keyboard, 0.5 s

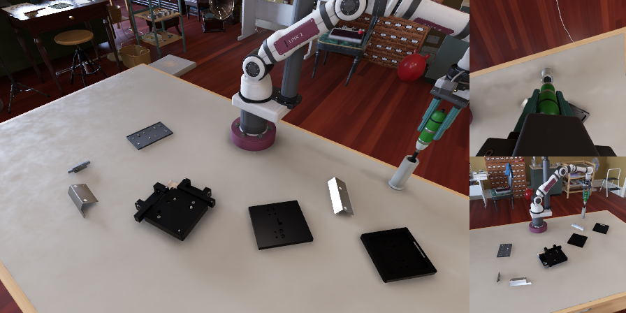R 525 434 569, 1 100 -1, 53 -1 -85, 31. Camera 652, 1 68 73, 100 -1 0

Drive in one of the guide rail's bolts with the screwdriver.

> a27 r67 s20 e7 x31
